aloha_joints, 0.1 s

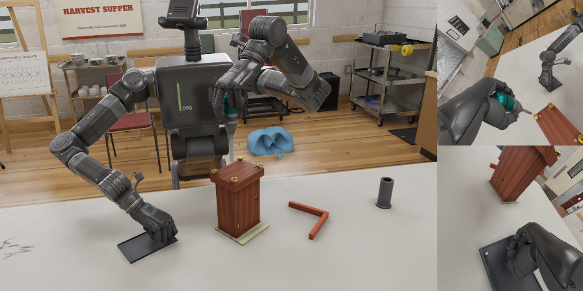R joints 52 47 -61 94 85 -51 -36, 490 -157 -3, 3 7 -100, 39 92 8, 0, tips 18 41 104, 19 54 106, 6 44 65, -10 42 58, -22 41 53. L joints 93 22 -46 82 83 -94 -3, 529 53 382, 2 -4 -100, -50 86 -4, 27, tips 15 -27 124, 24 -68 125, 7 -69 125, -10 -43 56, -22 -42 51. Torso joints 246. Base. Camera 1331 -71 654, -91 10 -40, 13 99 -5
[1.628, 0.386, -0.798, 1.436, 1.455, -1.636, -0.050, 0.28, 0.015, -0.027, 0.124, 0.024, -0.068, 0.125, 0.007, -0.069, 0.125, -0.010, -0.043, 0.056, -0.022, -0.042, 0.051, 0.899, 0.821, -1.057, 1.632, 1.475, -0.896, -0.624, 0.00, 0.018, 0.041, 0.104, 0.019, 0.054, 0.106, 0.006, 0.044, 0.065, -0.010, 0.042, 0.058, -0.022, 0.041, 0.053, 0.246, 0.000, 0.000, 0.000]

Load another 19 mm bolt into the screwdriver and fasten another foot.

[1.630, 0.384, -0.798, 1.434, 1.456, -1.638, -0.050, 0.12, 0.018, -0.053, 0.115, 0.022, -0.055, 0.121, 0.006, -0.055, 0.119, -0.011, -0.042, 0.056, -0.021, -0.042, 0.051, 0.896, 0.819, -1.059, 1.629, 1.473, -0.894, -0.627, 0.00, 0.018, 0.042, 0.104, 0.019, 0.053, 0.106, 0.006, 0.044, 0.067, -0.010, 0.042, 0.059, -0.021, 0.041, 0.053, 0.246, 0.000, 0.000, 0.000]
